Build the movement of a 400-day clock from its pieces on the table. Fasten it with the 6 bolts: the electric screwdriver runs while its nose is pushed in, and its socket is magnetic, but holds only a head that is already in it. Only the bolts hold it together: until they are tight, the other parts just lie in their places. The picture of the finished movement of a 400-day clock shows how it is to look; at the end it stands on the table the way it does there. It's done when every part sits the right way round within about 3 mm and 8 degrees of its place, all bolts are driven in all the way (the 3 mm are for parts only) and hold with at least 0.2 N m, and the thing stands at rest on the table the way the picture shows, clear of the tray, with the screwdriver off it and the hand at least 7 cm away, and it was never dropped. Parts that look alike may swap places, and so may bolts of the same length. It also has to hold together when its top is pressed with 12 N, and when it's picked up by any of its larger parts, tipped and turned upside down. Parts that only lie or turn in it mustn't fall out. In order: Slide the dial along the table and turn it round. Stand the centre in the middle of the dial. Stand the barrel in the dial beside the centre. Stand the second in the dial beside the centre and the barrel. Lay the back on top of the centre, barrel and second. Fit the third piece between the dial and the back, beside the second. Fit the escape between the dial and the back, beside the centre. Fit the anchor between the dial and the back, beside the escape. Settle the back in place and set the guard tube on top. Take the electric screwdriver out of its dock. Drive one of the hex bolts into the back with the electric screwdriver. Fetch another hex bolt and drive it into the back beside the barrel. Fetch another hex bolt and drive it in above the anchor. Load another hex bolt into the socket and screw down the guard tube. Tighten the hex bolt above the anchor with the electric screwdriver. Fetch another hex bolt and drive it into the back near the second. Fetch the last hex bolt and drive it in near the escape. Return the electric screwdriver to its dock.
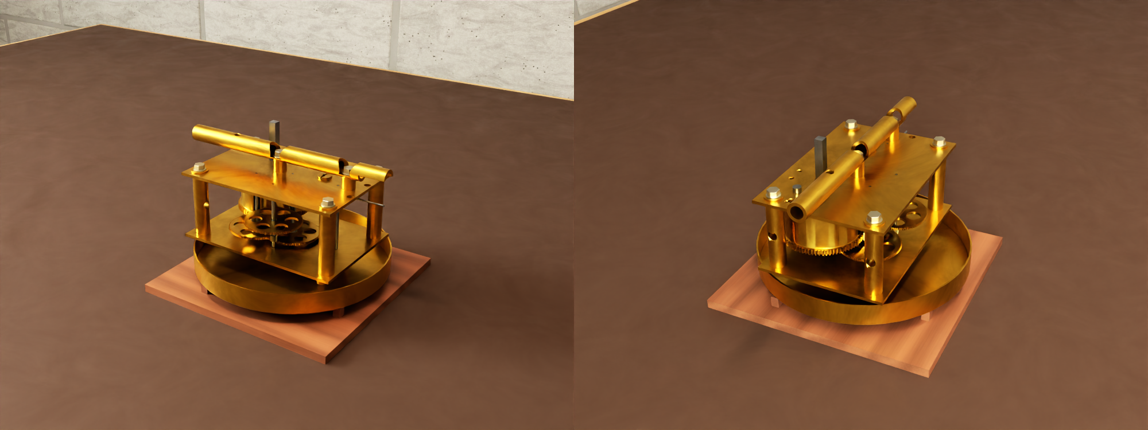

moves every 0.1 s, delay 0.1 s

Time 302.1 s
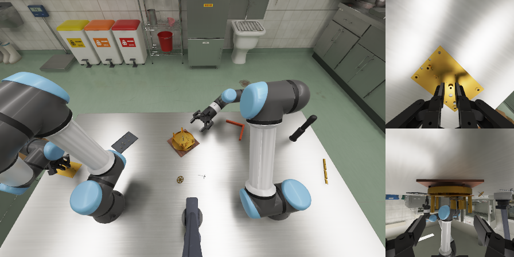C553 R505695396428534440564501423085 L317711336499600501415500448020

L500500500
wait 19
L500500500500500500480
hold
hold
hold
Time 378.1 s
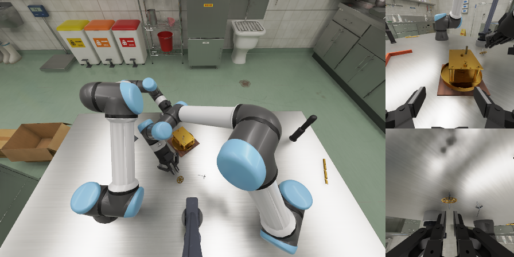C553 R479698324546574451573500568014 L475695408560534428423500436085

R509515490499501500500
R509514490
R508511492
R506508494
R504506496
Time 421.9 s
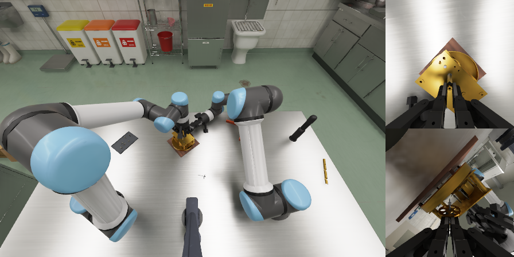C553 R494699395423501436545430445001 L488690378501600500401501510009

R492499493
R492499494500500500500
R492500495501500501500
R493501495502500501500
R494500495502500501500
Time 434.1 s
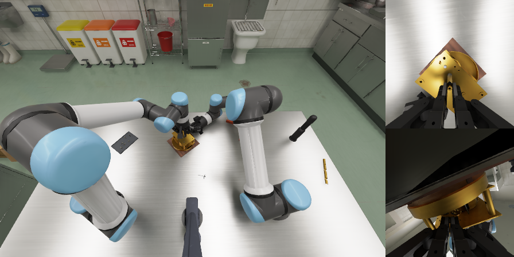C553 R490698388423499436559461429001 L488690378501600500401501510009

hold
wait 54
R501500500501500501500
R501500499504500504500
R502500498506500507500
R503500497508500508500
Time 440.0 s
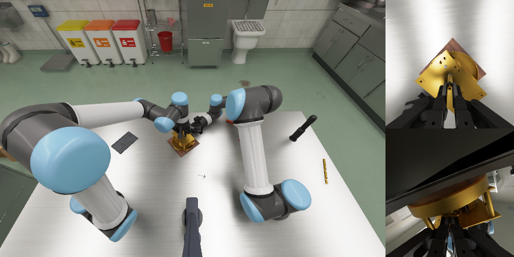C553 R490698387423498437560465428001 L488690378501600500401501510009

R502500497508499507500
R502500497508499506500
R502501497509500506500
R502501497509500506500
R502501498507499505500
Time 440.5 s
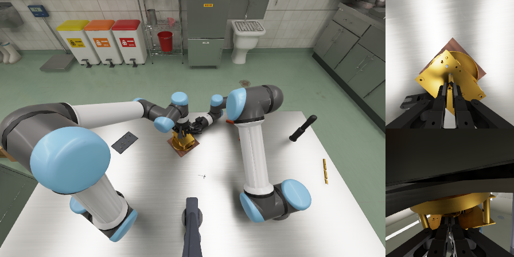C553 R491698386423498437563485424001 L488690378501600500401501510009

R501501499504499503500
R500501499502500501500
hold
hold
hold
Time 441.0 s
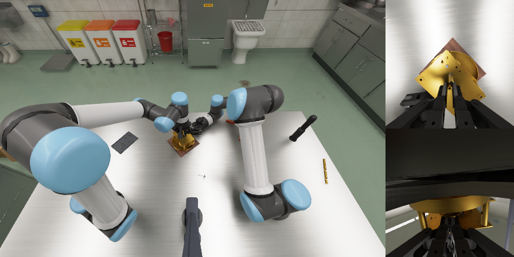C553 R491698385423498436564491423001 L488690378501600500401501510009

hold
hold
hold
hold
hold
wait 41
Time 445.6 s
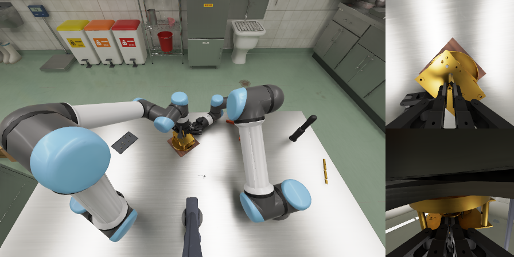C553 R491698385423498436564491423001 L488690378501600500401501510009

hold
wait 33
R500501500501500501500
R500501499502500502500
R500502499503500503500
R501502499504499503500
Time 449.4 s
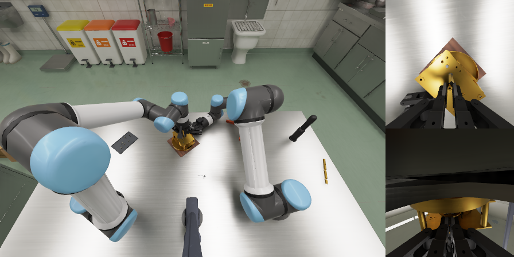C553 R492698385423498436564494423001 L488690378501600500401501510009

R501502499504500503500
R501502499503500503500
R501501499503500503500
R501501499504500503500
hold
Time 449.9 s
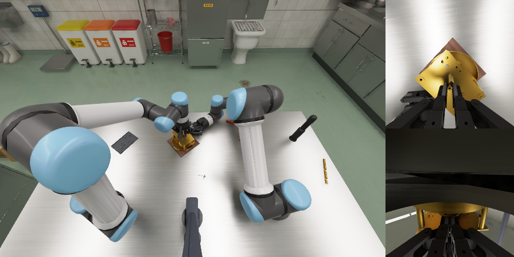C553 R492698385423497436564503423001 L488690378501600500401501510009

hold
hold
hold
hold
hold
hold
hold
hold
hold
hold
hold
hold
R500501500
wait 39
R500501500501500499500
R499501499502500498500
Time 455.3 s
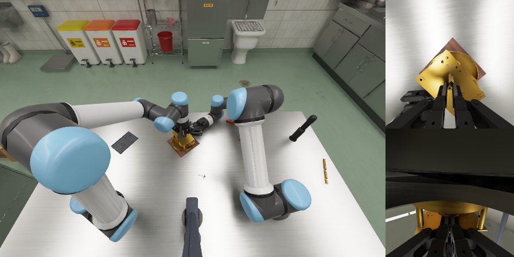C553 R492698385423497436564505423001 L488690378501600500401501510009

R499501499502500498500
hold
hold
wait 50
R500501500501500500514
R500501500501500500504
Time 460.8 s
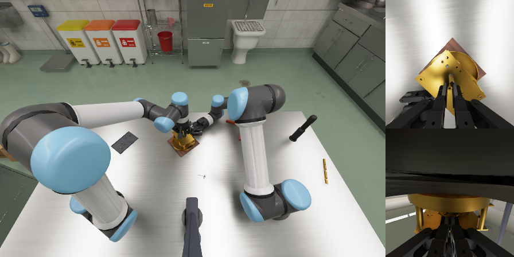C553 R492698384423500436564505423001 L488690378501600500400501510009

hold
hold
hold
hold
hold
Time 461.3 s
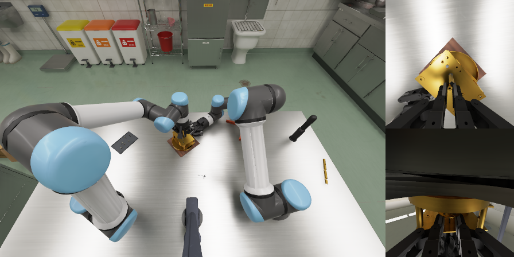C553 R492698384423500436564506423020 L488690378501600500400501510009

hold
hold
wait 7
R503500502 L500500500500499500500
R507500505 L500500500500498500500
R509500508 L500500500500497500500
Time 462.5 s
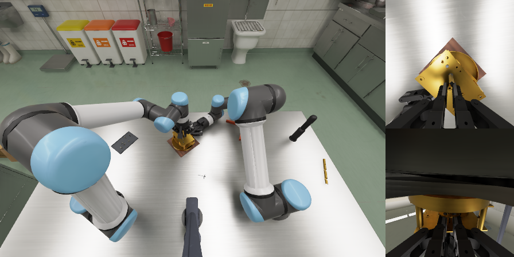C553 R493698385423500436564506423010 L488690378501600500400501509009

R509500508 L500500500500497500500
R509501507 L500500500500497500500
R508501507 L500500500500496500500
R505500505 L500500500500496500500
L500500500500497500500
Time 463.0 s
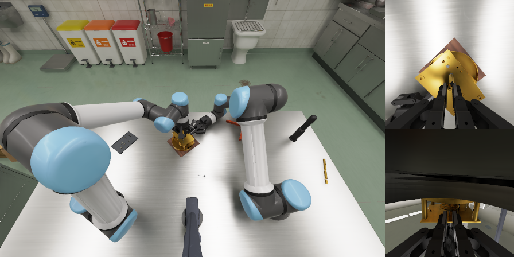C553 R497698389423500436564506423010 L488690378501600500400501504009

hold
hold
hold
hold
hold
hold
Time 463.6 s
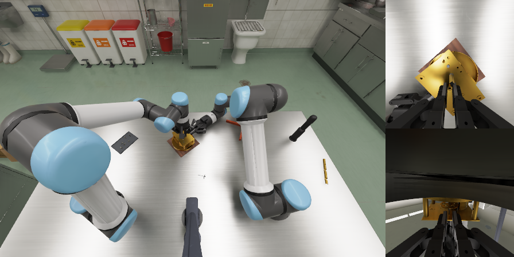C553 R498698389423500436564506423010 L488690378501600500400501501009

hold
hold
hold
hold
hold
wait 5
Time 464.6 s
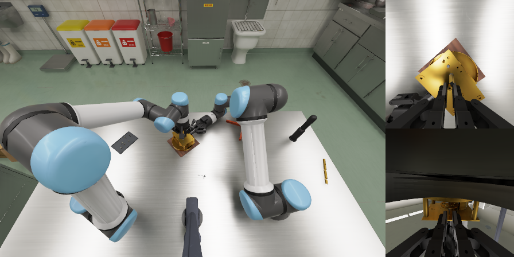C553 R498698389423500436564506423010 L488690378501600500400501501009

hold
hold
hold
hold
hold
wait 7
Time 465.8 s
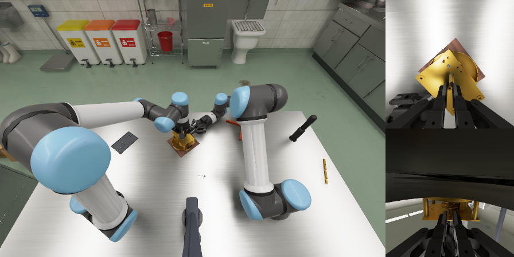C553 R498698389423500436564506423010 L488690378501600500400501501009

hold
hold
hold
hold
hold
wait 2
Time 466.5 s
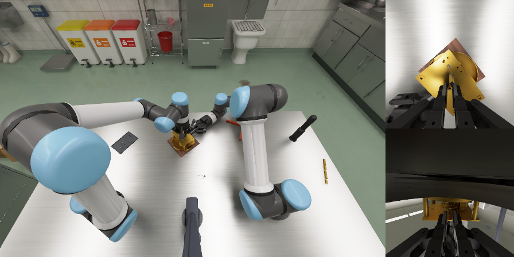C553 R498698389423500436564506423010 L488690378501600500400501501009

hold
hold
hold
hold
hold
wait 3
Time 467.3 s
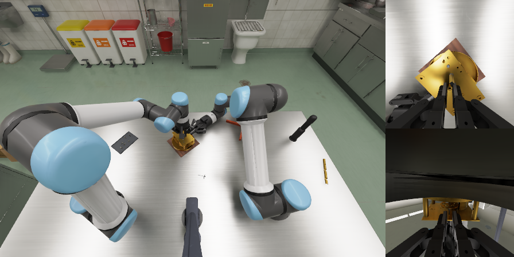C553 R498698389423500436564506423010 L488690378501600500400501501009

hold
hold
hold
hold
hold
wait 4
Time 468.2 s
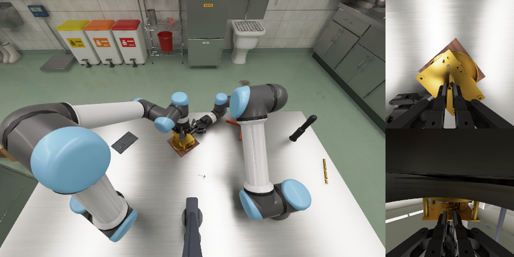C553 R498698389423500436564506423010 L488690378501600500400501501009

hold
hold
hold
hold
hold
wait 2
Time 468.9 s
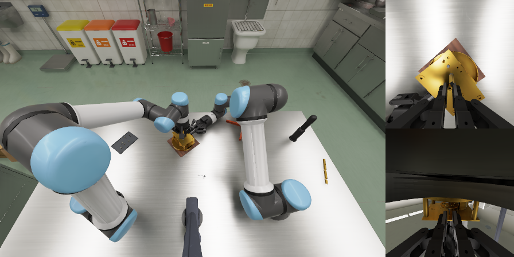C553 R498698389423500436564506423010 L488690378501600500400501501009

hold
hold
hold
hold
hold
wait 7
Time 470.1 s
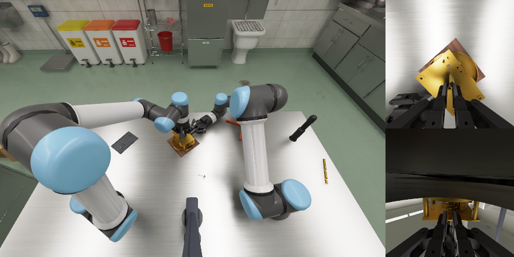C553 R498698389423500436564506423010 L488690378501600500400501501009

hold
hold
hold
hold
hold
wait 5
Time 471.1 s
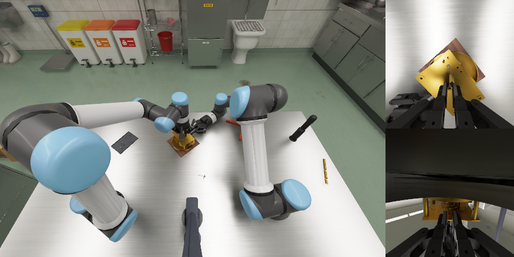C553 R498698389423500436564506423010 L488690378501600500400501501009

hold
hold
hold
hold
hold
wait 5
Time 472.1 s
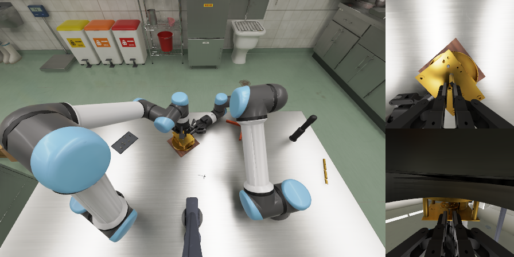C553 R498698389423500436564506423010 L488690378501600500400501501009

hold
hold
hold
hold
hold
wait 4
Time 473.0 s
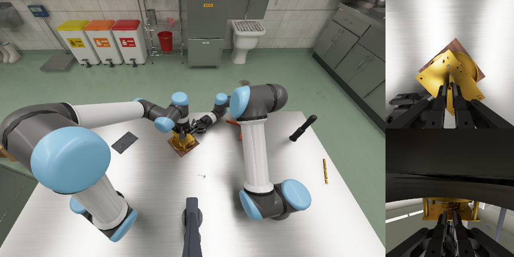C553 R498698389423500436564506423010 L488690378501600500400501501009

hold
hold
hold
hold
hold
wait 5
